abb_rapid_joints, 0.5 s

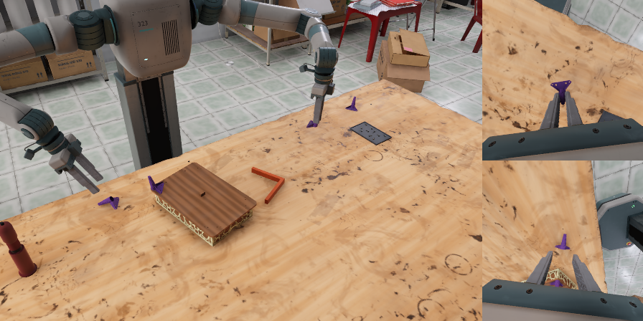R joints 76 90 -100 126 -91 48 -31, 419 -398 859, 20 38 -90, -88 47 1, 50. L joints 58 68 -64 106 -102 89 -113, 529 458 864, 0 0 -100, -52 85 0, 14. Torso joints 708. Base. Camera 1458 -526 1684, -66 44 -62, 55 83 0
T_ROB_R: MoveAbsJ [76.0,90.1,-99.8,125.9,-90.7,47.8,-30.9], vmax, fine, tool0;
T_ROB_R: g_MoveTo 50.2;
T_ROB_L: MoveAbsJ [57.9,68.4,-64.2,106.3,-102.0,89.1,-113.4], vmax, fine, tool0;
T_ROB_L: g_MoveTo 14.3;
Set_torso [708.1];
Set_base [0.0,0.0,0.0];

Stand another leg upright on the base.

T_ROB_R: MoveAbsJ [73.8,90.8,-101.5,124.4,-89.5,42.5,-34.8], vmax, fine, tool0;
T_ROB_L: MoveAbsJ [63.4,52.4,-65.4,104.2,-105.0,96.2,-94.6], vmax, fine, tool0;
T_ROB_L: g_MoveTo 0.2;
Set_base [0.1,0.0,0.0];
